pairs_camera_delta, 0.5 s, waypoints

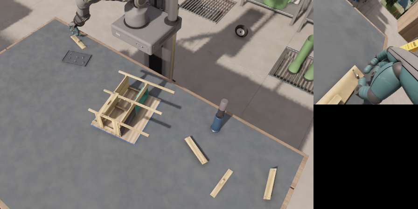R -512 -436 1703, -8 64 76, -74 -55 39, 4, tips 15 27 91, 15 51 91, 5 36 63. Base. Camera 1138, 1 -59 -81

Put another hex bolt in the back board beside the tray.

position x=-12 y=+12 z=+8 grip=-1 thumb thumb_x=+0 thumb_y=+0 thumb_z=+0 index index_x=+0 index_y=+0 index_z=+0 middle middle_x=+0 middle_y=+0 middle_z=+1 | base forward=+0 left=+0 turn_left=+0.0
